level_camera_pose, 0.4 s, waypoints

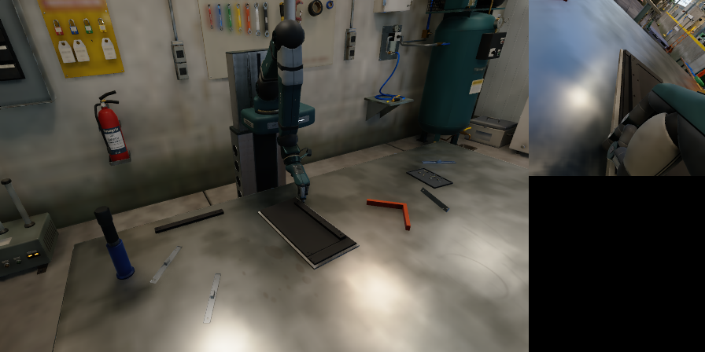R 114 587 908, 2 100 -7, 23 -7 -97, 0, tips 21 44 80, 18 47 124, 6 44 74. Base. Camera 600, -2 47 88, 100 5 0
R529647477502600493523493403000t500500500i500500500m500500500 B500500500

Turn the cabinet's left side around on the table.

R526647476502600492521492402000i498505502m500500499
